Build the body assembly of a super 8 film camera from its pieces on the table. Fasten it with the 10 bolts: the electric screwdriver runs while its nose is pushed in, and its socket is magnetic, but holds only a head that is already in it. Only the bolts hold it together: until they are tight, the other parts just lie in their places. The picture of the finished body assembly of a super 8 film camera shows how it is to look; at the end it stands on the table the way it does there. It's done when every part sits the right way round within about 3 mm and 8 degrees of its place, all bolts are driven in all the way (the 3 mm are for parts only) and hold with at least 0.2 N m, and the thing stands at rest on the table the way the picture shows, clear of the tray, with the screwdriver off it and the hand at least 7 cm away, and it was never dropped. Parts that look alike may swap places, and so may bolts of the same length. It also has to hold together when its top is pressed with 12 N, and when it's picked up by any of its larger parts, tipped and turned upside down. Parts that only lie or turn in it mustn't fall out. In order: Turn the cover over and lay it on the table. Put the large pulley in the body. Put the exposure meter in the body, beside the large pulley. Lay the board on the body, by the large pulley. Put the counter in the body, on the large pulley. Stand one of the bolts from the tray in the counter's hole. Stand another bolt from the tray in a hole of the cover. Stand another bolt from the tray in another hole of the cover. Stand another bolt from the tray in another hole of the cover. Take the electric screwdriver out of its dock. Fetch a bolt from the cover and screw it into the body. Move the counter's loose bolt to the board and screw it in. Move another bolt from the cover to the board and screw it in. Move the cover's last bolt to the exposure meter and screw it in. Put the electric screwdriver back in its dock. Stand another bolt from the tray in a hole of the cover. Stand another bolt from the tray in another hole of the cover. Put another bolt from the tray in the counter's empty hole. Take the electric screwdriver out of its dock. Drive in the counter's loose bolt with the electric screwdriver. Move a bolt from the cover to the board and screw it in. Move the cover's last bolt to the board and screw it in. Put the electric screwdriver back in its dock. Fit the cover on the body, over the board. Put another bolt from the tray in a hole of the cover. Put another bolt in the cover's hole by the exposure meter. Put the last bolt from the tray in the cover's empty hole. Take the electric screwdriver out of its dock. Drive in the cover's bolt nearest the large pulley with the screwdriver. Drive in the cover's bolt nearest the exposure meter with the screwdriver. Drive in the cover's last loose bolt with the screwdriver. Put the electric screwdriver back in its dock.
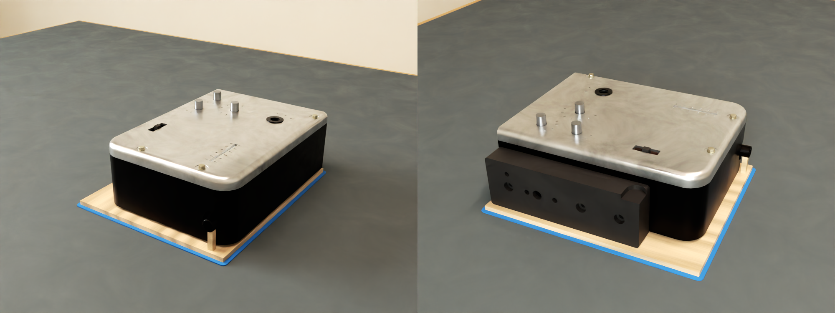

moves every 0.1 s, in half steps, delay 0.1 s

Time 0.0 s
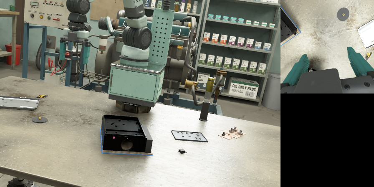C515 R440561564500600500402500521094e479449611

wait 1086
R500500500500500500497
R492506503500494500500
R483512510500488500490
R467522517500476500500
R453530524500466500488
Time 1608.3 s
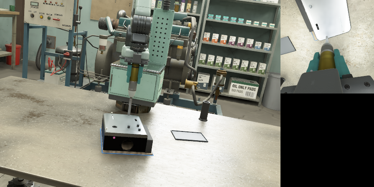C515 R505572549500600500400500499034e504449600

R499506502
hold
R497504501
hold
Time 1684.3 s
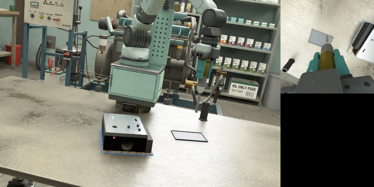C515 R577556544500600501425500434034e530456596

R561498582500478500500
R560498590500476500500
R557498593500476500500
R550498592501476498500
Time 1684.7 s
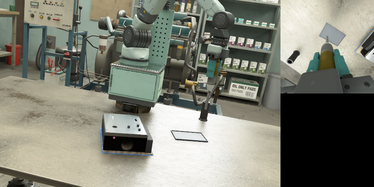C515 R592557565500600500439500421034e534454602

R545498590500476500500
R544496596500476500500
R537498598500476500500
R532500600500476500500
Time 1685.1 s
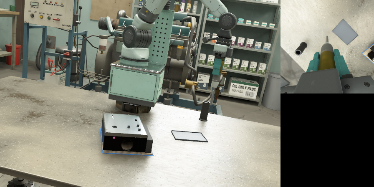C515 R600556583500600500452500412034e537452609

R523500601502476501500
R516498602503476499500
R513498605501476498500
R510498600500476500500
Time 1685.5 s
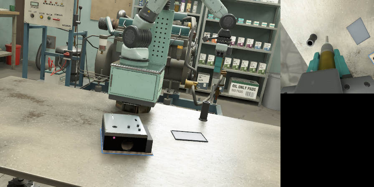C515 R605557608500600500472500404034e539451616

R508504586500480500500e509500515
R505512567500484500500
R501522544500488500500
R499526523e517510490
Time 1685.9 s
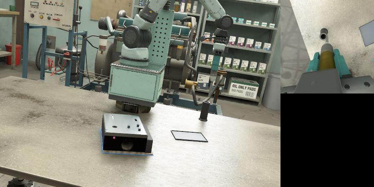C515 R606559622500600500483500401034e541451619

R499524508502498501500
R499516502
R500508500
hold
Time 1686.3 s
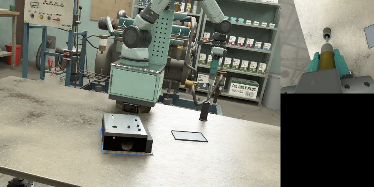C515 R605564624500600501485501401034e543453616

hold
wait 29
R500500500
R498504499
R498512499
